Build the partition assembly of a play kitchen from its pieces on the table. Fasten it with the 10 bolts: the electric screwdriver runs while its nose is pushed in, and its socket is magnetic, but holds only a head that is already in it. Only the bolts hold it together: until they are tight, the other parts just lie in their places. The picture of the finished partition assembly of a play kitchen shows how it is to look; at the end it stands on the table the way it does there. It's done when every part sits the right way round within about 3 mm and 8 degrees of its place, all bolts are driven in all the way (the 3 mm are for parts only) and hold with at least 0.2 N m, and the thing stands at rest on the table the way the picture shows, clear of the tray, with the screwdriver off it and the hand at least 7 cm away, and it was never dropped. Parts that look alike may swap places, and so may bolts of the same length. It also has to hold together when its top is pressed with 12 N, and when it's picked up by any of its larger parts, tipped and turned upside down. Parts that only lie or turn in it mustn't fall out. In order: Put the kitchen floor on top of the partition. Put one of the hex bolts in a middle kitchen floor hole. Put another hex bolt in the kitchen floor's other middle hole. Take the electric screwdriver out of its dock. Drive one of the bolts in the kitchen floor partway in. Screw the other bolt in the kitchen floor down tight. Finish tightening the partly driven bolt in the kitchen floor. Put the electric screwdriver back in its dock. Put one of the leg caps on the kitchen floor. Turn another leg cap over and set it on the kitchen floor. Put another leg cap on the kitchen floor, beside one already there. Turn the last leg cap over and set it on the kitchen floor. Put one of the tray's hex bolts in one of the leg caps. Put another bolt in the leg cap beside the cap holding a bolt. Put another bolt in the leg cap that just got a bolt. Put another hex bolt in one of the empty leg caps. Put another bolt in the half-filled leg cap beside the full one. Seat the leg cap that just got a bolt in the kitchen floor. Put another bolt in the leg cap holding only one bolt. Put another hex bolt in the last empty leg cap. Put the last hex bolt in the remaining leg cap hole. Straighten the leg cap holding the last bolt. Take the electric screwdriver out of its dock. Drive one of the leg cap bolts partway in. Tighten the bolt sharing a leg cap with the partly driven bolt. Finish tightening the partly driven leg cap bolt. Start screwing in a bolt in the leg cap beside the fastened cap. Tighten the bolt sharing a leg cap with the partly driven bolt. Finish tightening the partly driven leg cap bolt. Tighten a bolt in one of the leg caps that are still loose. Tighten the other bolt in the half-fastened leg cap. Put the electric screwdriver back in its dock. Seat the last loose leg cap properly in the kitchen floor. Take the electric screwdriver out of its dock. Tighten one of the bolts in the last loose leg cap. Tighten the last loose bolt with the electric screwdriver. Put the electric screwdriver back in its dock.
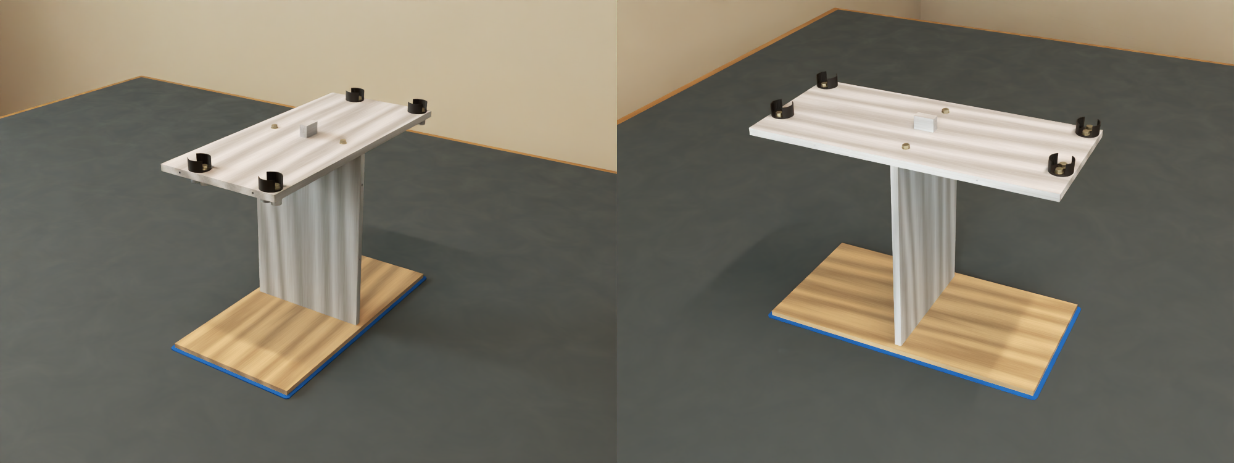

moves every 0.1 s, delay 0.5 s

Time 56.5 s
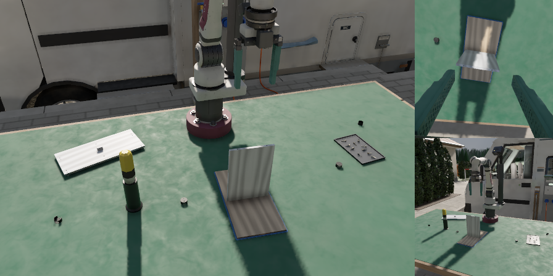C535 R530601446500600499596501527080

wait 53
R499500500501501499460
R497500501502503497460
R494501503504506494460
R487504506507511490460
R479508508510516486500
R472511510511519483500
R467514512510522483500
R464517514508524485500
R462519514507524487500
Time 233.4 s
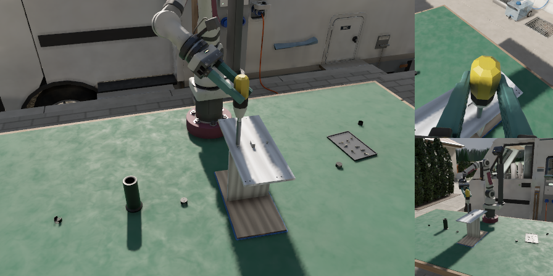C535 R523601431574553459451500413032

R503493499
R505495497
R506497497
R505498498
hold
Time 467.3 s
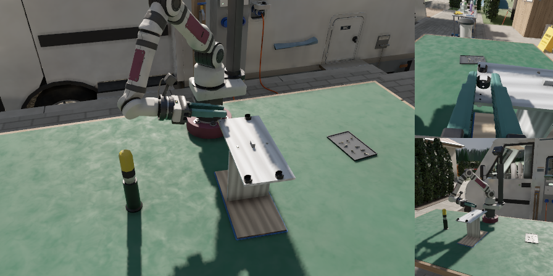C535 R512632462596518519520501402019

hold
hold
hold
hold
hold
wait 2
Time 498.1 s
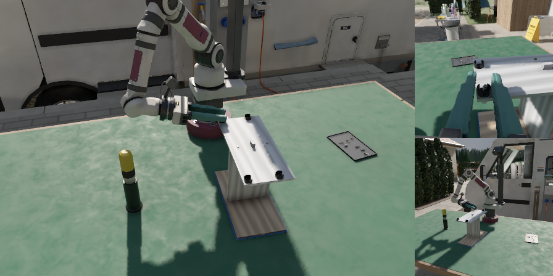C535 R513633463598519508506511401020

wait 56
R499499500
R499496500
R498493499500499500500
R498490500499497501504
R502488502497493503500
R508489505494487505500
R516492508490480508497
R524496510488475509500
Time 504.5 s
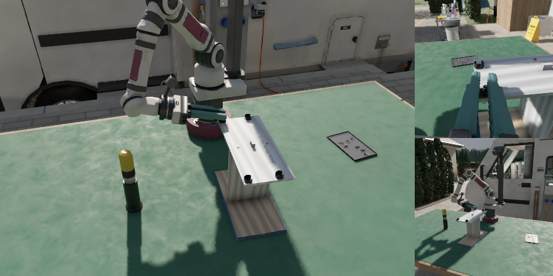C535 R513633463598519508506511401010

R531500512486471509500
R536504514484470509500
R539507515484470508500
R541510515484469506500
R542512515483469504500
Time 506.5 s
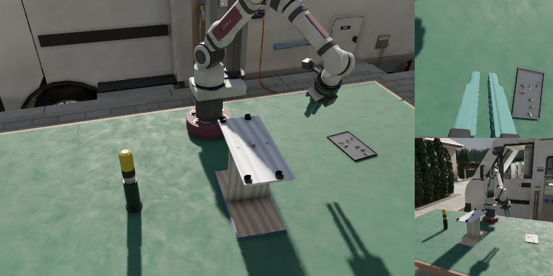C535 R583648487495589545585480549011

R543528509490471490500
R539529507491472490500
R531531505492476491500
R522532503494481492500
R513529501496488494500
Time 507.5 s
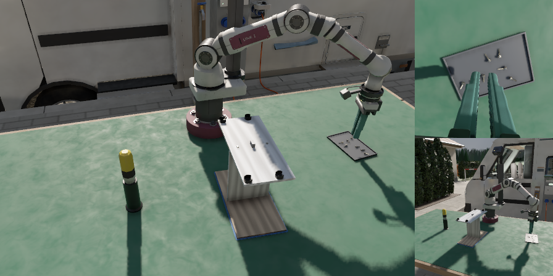C535 R626676496497600502499498600011

hold
hold
hold
hold
hold
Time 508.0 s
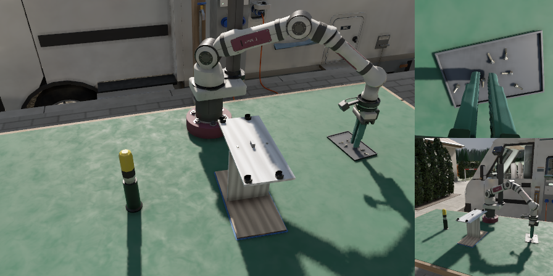C535 R627684497500600500493500600011

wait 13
R500501500
R500503500
R500506500500499500500
R501506500
R501504501
R500502501
hold
hold
hold
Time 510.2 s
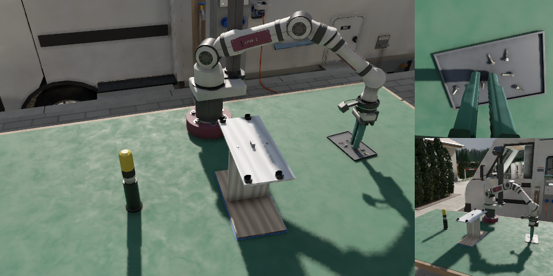C535 R627685496500600500492500600011

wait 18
R500500500500500500489
hold
hold
hold
hold
hold
hold
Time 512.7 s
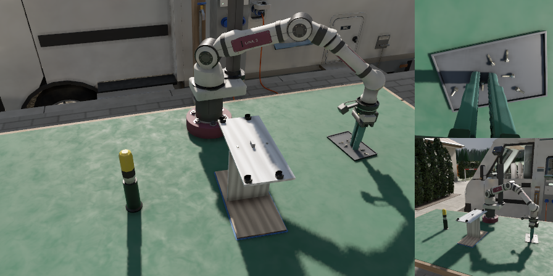C535 R627686497500600500492500600010

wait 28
R500499500
R500496499
R499489499
R497482498
R491474497
R484468496
R477464494499498500500
R471463492497496500500
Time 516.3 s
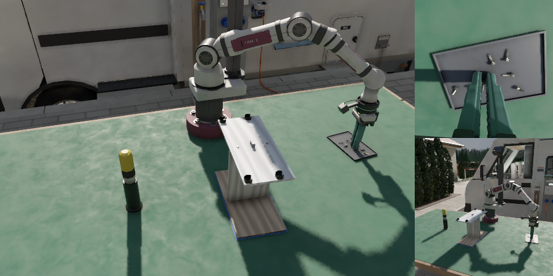C535 R627684497500600500492500600006

R466464490496494501500
R464465489494491502500
R462466490492488503500
R460468492491486504500
R457470492491485508500
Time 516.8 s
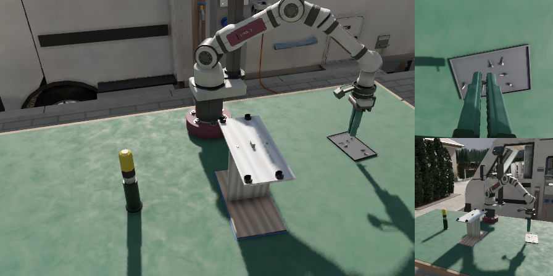C535 R619669494502600498490502599006

R454472491490484512500
R451475490490484516500
R449478489491486520500
R448480487492489525500
R446481486492492529500
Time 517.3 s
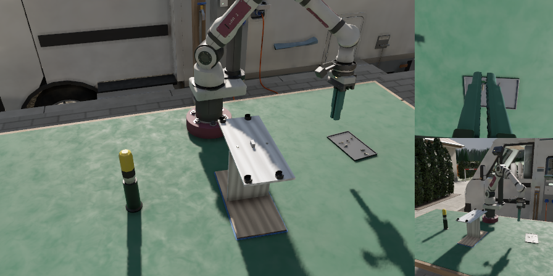C535 R599651489502599486470514594006

R445481484491497532500
R445482483490501533500
R445483482489504533500
R445484481488508533500
R449485481486511532500
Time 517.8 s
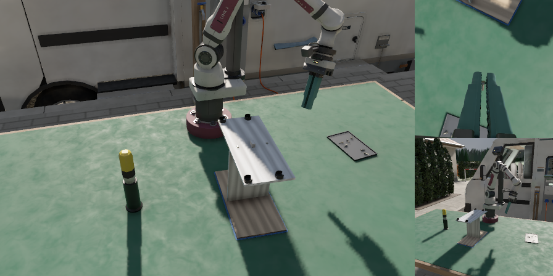C535 R572639483476592468442513580006

R454486482484513529500
R463492485485513524500
R473500489487511519500
R483506493490508514500
R491511496494505508500
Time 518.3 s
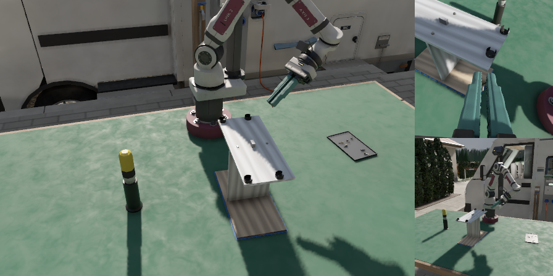C535 R542629473429557458446494584006

R497511498497502503500
R500509499
R500506500
R500504501
R500502501
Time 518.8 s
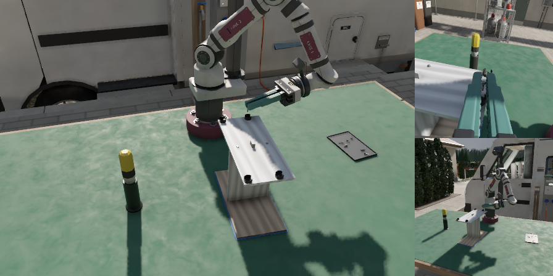C535 R527629466407517466466499594006

hold
hold
hold
hold
hold
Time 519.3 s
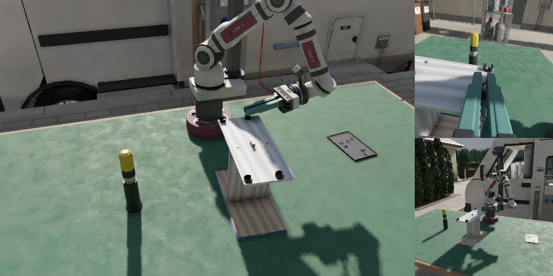C535 R527632467407516466466500594006

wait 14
R500501500
R501501500
R501501500
hold
hold
hold
hold
hold
hold
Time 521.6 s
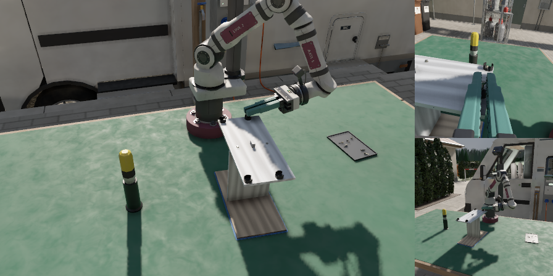C535 R527633466407516466466500594006

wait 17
R500502500
R500503500
hold
hold
hold
hold
hold
hold
hold
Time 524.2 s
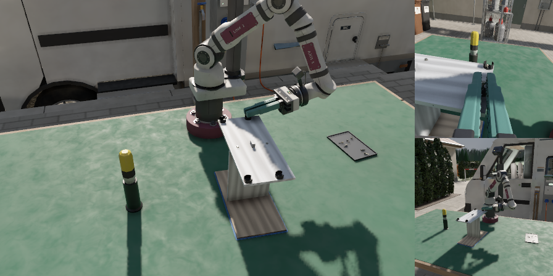C535 R527633466407516466466500594006

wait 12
R500500500500500500515
R500500500500500500504
hold
hold
hold
hold
hold
hold
hold
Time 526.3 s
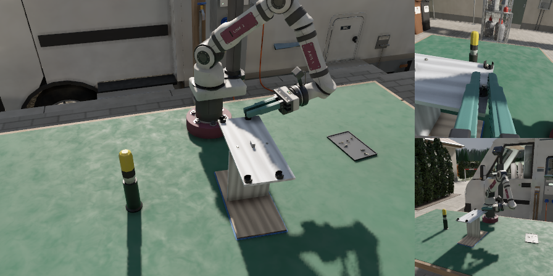C535 R527633466407517466466500594010

hold
hold
hold
hold
hold
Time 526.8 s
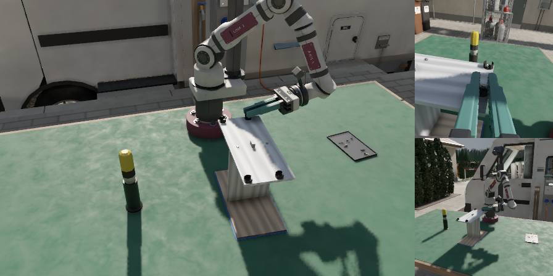C535 R527633466407516466466500594010

hold
hold
hold
hold
hold
hold
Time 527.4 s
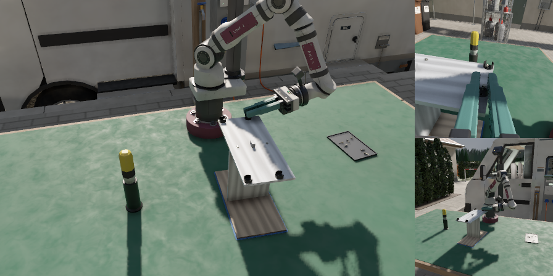C535 R527633466407516466466500594010

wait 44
R501498500
R502496500
R503492501498500499500
R505489503496499498500
R509488504491497496500
R515489506485495493500
R522492509479494488500
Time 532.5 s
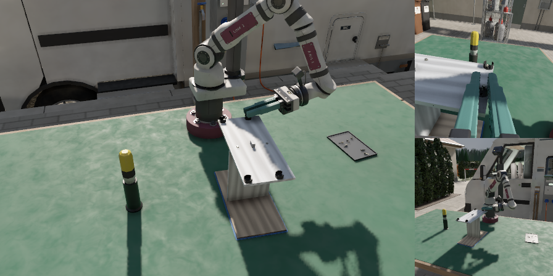C535 R527633467407517466466500594010

R528497511475494484500
R534502513474495479500
R539507515475497475500
R543512517480500471500
R547517518484503469500
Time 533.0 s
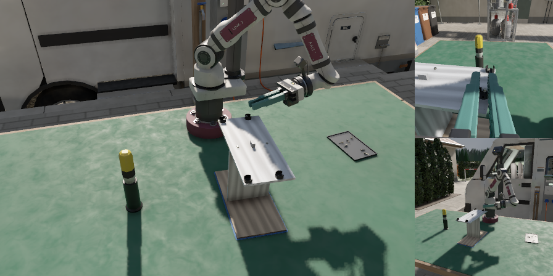C535 R531628468410518460462515591010

R549520519489506467500
R549521518494509466500
R549524518499511466500
R549527519503513466500
R549530520506515467500
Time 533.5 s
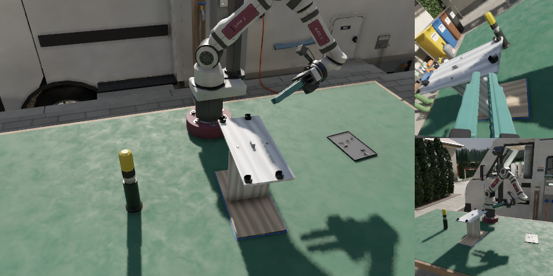C535 R551630476423531444474566571010

R549531520509517468500
R549531520511518470500
R548531520512519471500
R547533521512520472500
R546534521513520474500
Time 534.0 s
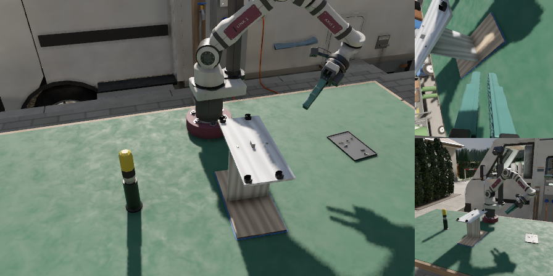C535 R580643487446570454536569563010

R545533520512517478500
R542532519510514482500
R533532516507510487500
R524532511505506491500
R515529506
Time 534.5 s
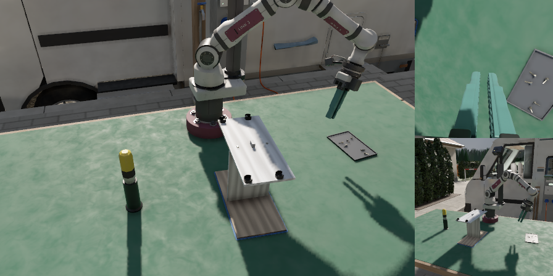C535 R605660499478596483582528550010

R508524502
R504517500
R502511500
R500505500
hold
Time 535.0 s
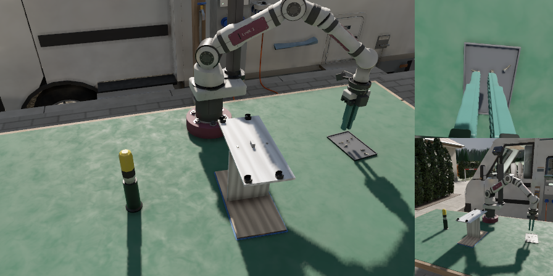C535 R622676507497600498594503535010

hold
hold
R500500500500501500500
hold
hold
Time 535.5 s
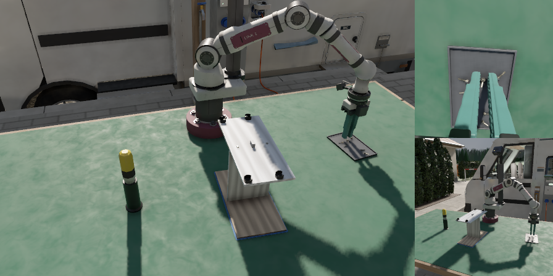C535 R624684508499600499594501534010

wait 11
R500501500500501500500
R501504500500506500500
R501507500500509500500
R501507500500507500500
R501504500
R500502500
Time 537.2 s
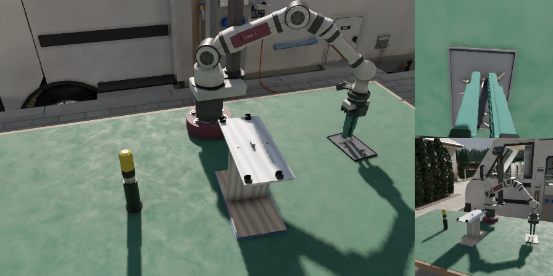C535 R624684508500600499594501533010

hold
hold
hold
hold
hold
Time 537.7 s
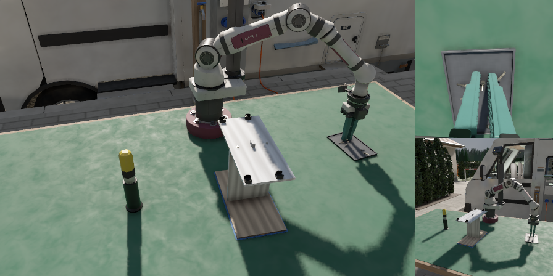C535 R624686507499600500597501524010

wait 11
R500500500500500500490
hold
hold
hold
hold
hold
hold
hold
hold
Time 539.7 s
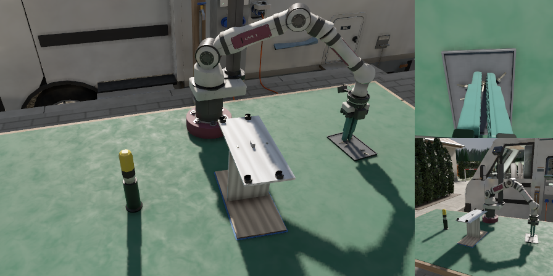C535 R624687507499600500597501524006

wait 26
R500499500
R500496501
R499492501
R498487500500499502500
R495482500501497506500
R488477499502495511500
R479474497503492516500
R469473495505490521500
R461472492506488525500
R455471489506486526500
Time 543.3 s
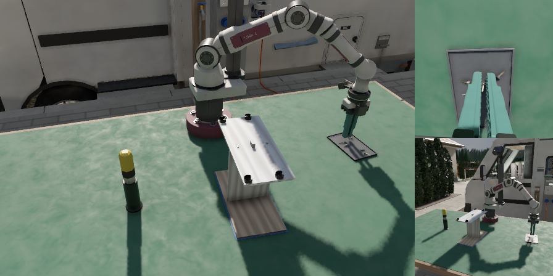C535 R624682508498600500597502525006

R452470487507485526500
R450469485507485526500
R450470484507485525500
R450471483508484523500
R450472481509484522500
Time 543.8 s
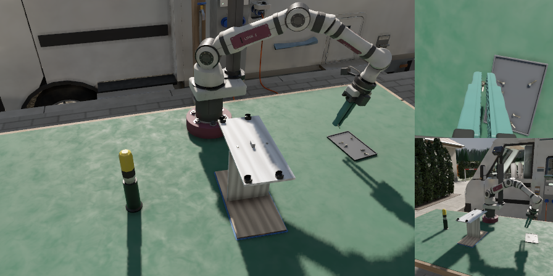C535 R609668505465593504585531543006

R450473479509483521500
R450473477509481520500
R452474476509480520500
R454476474510479520500
R455477473511477519500
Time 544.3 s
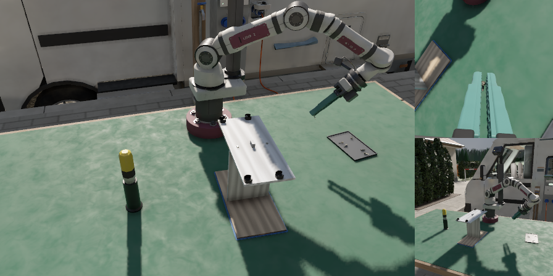C535 R582652496430571499551551569006

R456477472512476519500
R458478473513474520500
R460480475513473520500
R464483478513473520500
R470487482513475519500
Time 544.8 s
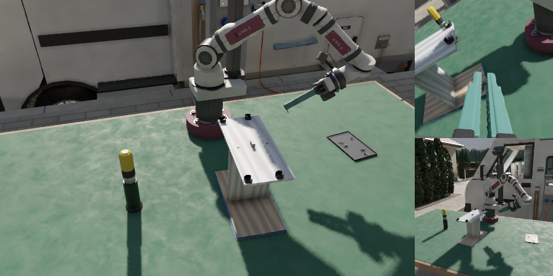C535 R556638483413545481505547588006

R478495487511478517500
R486503492509483513500
R493509495506490508500
R497511498504495504500
R499509500
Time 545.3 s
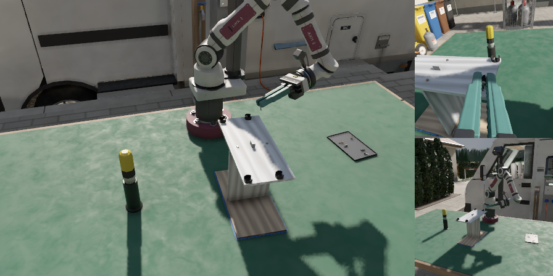C535 R535628470418523447450518585006

R500506500
R500504500
R500503500
hold
hold
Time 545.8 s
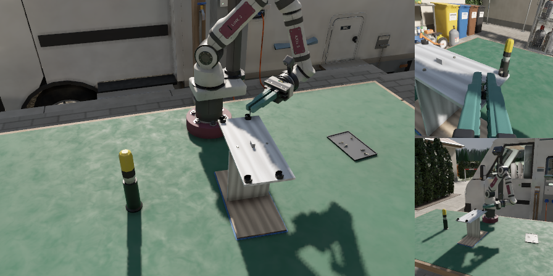C535 R529631466428516432431498572006

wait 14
R500500500499500500500
R500500500498500498500
R500500501497500497500
hold
hold
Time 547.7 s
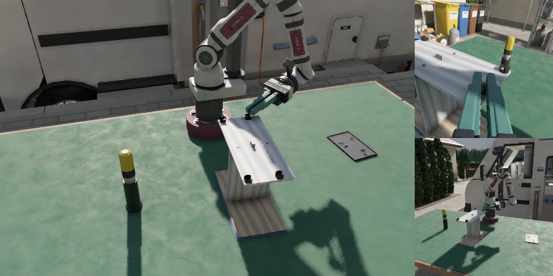C535 R529632466428517432431498573006

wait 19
R500500499
hold
R500500499
hold
hold
hold
